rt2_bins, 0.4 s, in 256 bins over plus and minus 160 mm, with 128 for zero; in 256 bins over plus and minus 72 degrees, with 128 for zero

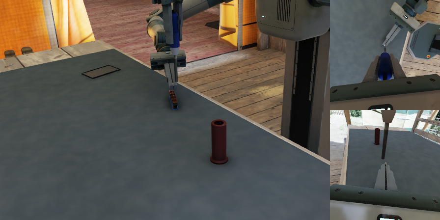R 626 29 78, 38 85 -37, 91 -42 -2, 2. L 626 56 249, 0 -1 -100, -95 -31 0, 33. Base. Camera 1254 1118 573, -43 -80 -42, -86 50 -6

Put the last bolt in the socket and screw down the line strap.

0 128 128 129 128 128 128 255 128 128 128 128 128 128 210 128 128 128
